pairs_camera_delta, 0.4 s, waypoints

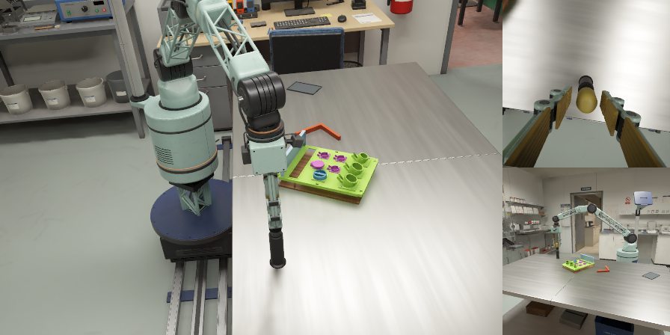R 60 116 1155, 11 82 57, 5 56 -82, 56. Base. Camera 1708, -9 -82 -57

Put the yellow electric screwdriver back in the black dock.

position x=-3 y=-22 z=-17 rotation rx=+0.1 ry=-0.1 rz=+0.0 | base forward=+0 left=+0 turn_left=+0.0
